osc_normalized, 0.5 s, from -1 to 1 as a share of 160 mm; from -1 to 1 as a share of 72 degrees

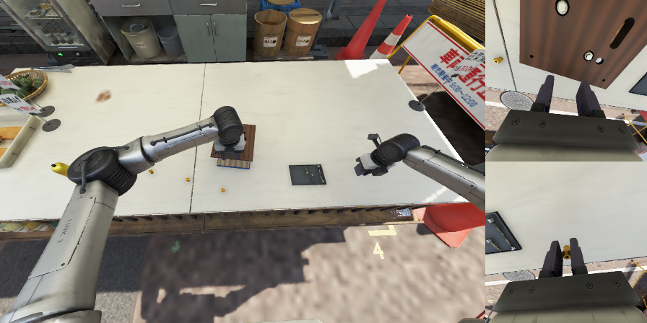R 467 -494 71, 0 0 -100, 0 -100 0, 16. L 525 30 142, 1 3 -100, 1 -100 -3, 40. Base. Head -2 63. Camera 223 -3 671, 45 -2 -89, -4 -100 0

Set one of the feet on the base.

[0.272, 0.550, 0.161, 0.000, 0.000, 0.000, 0.78, -0.404, 0.192, -0.297, -0.013, -0.001, 0.000, 0.14, 0.000, 0.000, 0.000, 0.000, 0.000]
